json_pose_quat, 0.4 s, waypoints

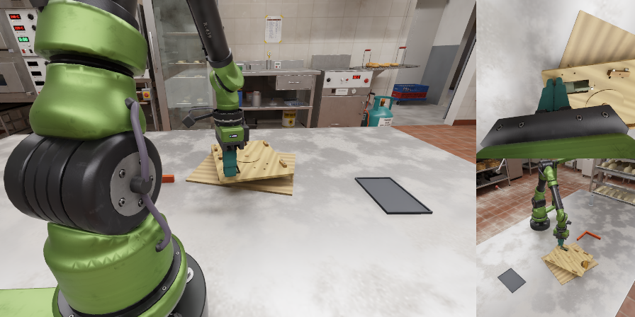R 316 -114 51, 0 0 -100, 98 22 0, 5. Camera -174 -122 314, 90 -2 -43, -3 -100 -1
{"arm": {"position": [0.316, -0.114, 0.051], "rotation": [0.001, -0.626, -0.780, -0.002], "gripper": 0.005}}

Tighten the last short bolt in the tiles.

{"arm": {"position": [0.315, -0.114, 0.050], "gripper": 0.014}}
